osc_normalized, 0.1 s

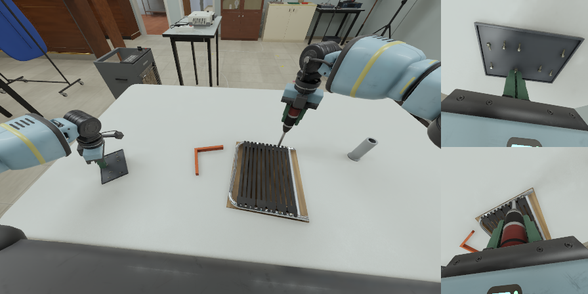R 651 -218 175, -3 1 -100, -34 -94 0, 37. L 494 522 17, -13 22 -97, -87 -50 0, 2. Base. Head 5 50. Camera 197 7 529, 65 5 -76, 8 -100 0

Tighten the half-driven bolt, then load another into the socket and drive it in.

[0.000, 0.000, -0.010, 0.000, 0.000, 0.000, 0.54, 0.000, 0.000, 0.000, 0.000, 0.000, 0.000, 1.00, 0.000, 0.000, 0.000, 0.000, 0.000]
